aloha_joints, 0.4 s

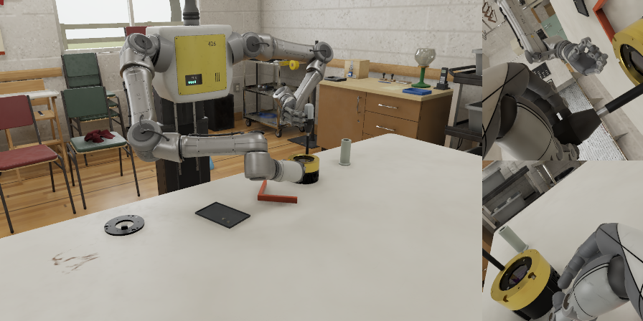R joints 45 25 -52 83 109 -54 10, 535 95 85, -73 54 -43, 63 77 -10, 0, tips 18 39 122, 19 62 124, 7 47 80, -11 43 71. L joints 13 84 -72 136 -75 -48 40, 438 262 212, 98 18 -12, -17 98 4, 27, tips 15 -29 134, 26 -73 135, 7 -73 135, -11 -72 131. Torso joints 734. Base. Camera 1480 -739 583, -78 52 -35, 56 83 -2
[0.232, 1.473, -1.255, 2.381, -1.311, -0.831, 0.699, 0.26, 0.015, -0.029, 0.134, 0.026, -0.073, 0.135, 0.007, -0.073, 0.135, -0.011, -0.072, 0.131, 0.788, 0.432, -0.901, 1.446, 1.895, -0.948, 0.180, 0.00, 0.018, 0.039, 0.122, 0.019, 0.062, 0.124, 0.007, 0.047, 0.080, -0.011, 0.043, 0.071, 0.734, 0.000, 0.000, 0.000]

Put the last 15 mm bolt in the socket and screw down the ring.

[0.232, 1.466, -1.257, 2.378, -1.307, -0.830, 0.693, 0.12, 0.014, -0.058, 0.124, 0.024, -0.058, 0.131, 0.007, -0.065, 0.132, -0.012, -0.066, 0.130, 0.789, 0.432, -0.900, 1.445, 1.895, -0.948, 0.181, 0.00, 0.018, 0.039, 0.122, 0.019, 0.062, 0.124, 0.007, 0.047, 0.080, -0.011, 0.043, 0.071, 0.734, 0.000, 0.000, 0.000]
